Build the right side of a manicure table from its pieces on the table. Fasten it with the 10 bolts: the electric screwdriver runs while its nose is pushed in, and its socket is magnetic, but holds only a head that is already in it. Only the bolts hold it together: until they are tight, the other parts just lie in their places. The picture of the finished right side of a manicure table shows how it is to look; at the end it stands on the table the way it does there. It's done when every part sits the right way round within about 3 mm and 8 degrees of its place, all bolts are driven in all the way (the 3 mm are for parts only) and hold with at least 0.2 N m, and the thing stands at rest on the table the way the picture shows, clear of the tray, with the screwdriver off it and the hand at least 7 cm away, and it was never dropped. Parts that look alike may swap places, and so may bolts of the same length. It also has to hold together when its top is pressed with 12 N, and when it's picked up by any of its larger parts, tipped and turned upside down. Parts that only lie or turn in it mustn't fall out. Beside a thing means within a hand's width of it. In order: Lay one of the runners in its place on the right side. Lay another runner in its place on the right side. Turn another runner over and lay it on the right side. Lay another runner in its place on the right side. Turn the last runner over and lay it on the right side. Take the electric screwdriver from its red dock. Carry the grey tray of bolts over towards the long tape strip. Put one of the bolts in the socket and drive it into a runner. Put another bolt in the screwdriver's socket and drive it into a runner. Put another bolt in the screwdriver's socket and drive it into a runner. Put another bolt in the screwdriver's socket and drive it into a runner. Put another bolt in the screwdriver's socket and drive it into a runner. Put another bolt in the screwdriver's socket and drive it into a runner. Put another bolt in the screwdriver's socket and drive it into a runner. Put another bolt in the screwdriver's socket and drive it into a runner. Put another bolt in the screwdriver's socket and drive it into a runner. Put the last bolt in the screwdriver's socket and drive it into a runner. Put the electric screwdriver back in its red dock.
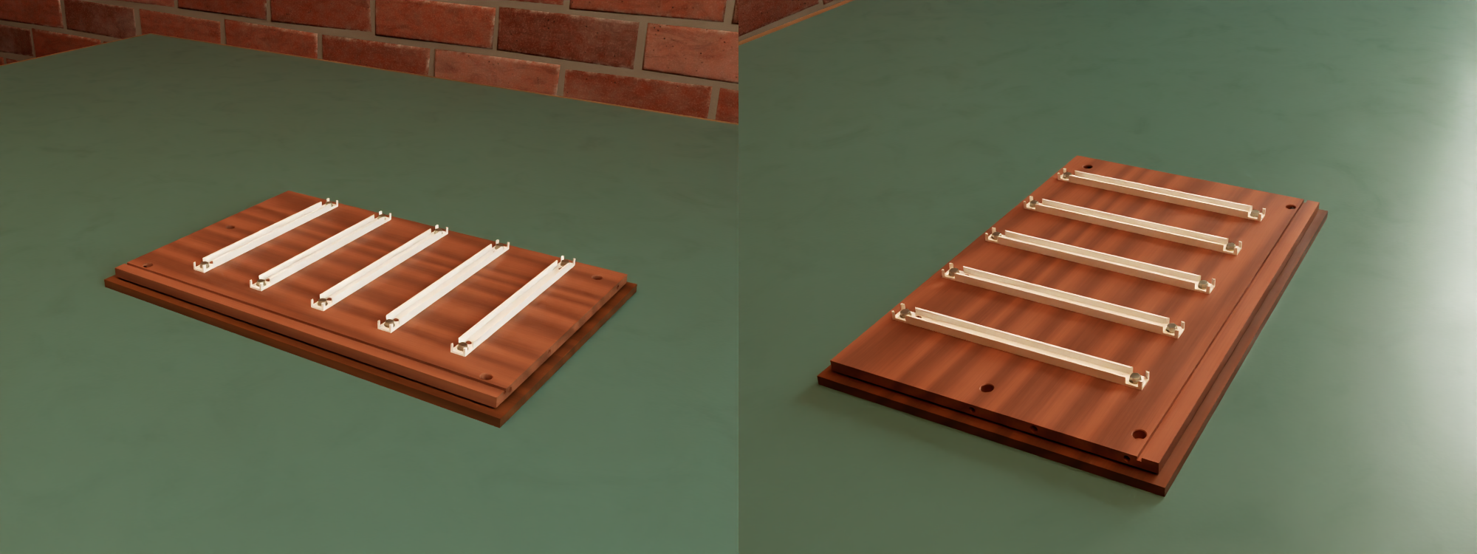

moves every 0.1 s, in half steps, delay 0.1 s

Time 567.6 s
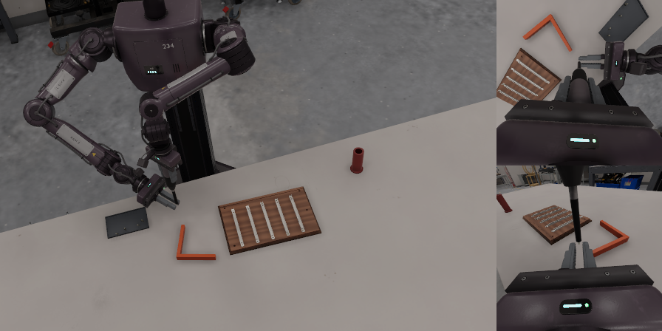C548 R410869541584528454452500412014e297802598 L410832541500600499422500562032e472739577

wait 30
R498496504 L502496502
R495496506 L502494502
R487494509 L502492504
R477490514 L502490504
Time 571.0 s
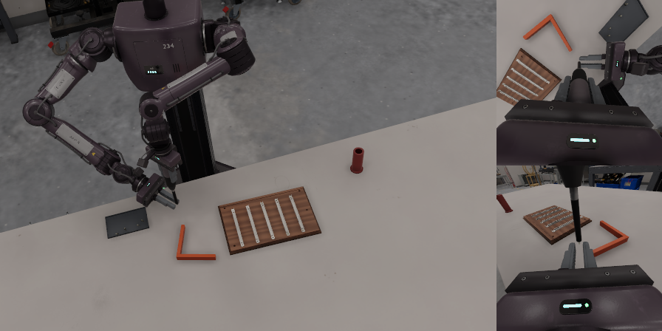C548 R409869542584528454452500412014e297802598 L410832541500600499422500562032e472739577

R471488516502502500500 L504490502
R469490517510504499500e479476512 L512492499
R469494513522506500496 L528494494
R472498506536510499500 L549500486
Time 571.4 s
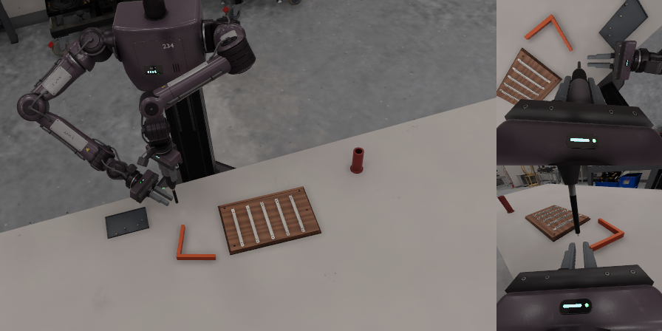C548 R403867545584530454451503413014e292798602 L410830541500600499422500562032e473738577

R478504500548516498500 L568506478e537500509
R481508493558524499506 L582510475
R481508490562530501500 L590510473
R481510491564532503500 L594512472
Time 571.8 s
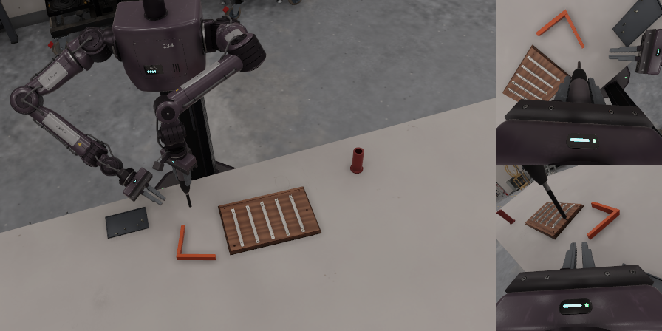C548 R397867544578544457441533426010e288792604 L424832536499600499422500562032e482739579

R479510490562536503500 L594512472e539506513
R479510492560540503500 L594514472
R479510492559542505500 L596512472
R479508492555544506500 L596510472e529508512
